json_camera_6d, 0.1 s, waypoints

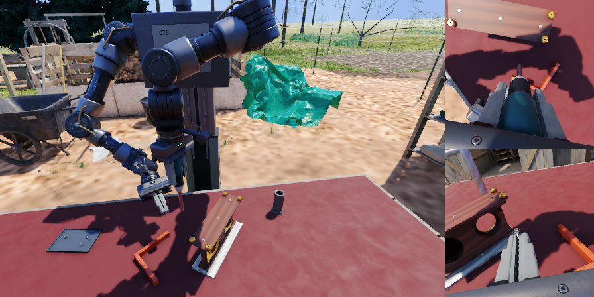R -196 207 735, 51 65 -56, -85 29 -44, 2. L -126 77 611, 2 88 48, -49 43 -76, 34. Base. Camera 665, -2 -88 -48
{"right": {"position": [-0.196, 0.207, 0.735], "rotation": [0.119, -0.705, -0.699, -0.849, 0.293, -0.440], "gripper": 0.002}, "left": {"position": [-0.126, 0.077, 0.611], "rotation": [0.869, 0.220, -0.443, -0.494, 0.428, -0.757], "gripper": 0.034}, "base": [0.000, 0.000, 0.000]}

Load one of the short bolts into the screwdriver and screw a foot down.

{"right": {"position": [-0.144, 0.203, 0.718], "rotation": [0.070, -0.795, -0.602, -0.849, 0.270, -0.455], "gripper": 0.000}, "left": {"position": [-0.124, 0.077, 0.611], "rotation": [0.869, 0.221, -0.443, -0.494, 0.425, -0.758], "gripper": 0.025}, "base": [0.000, 0.000, 0.000]}
